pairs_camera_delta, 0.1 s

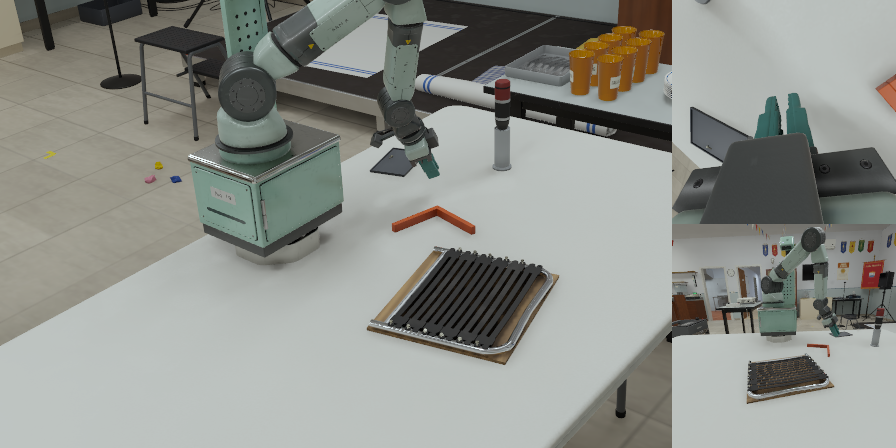R 227 -128 2179, 43 59 68, 3 75 -66, 11. Camera 1006, -8 -88 -47

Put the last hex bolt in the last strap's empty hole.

position x=-15 y=-22 z=+47 rotation rx=-3.4 ry=-5.7 rz=-8.7
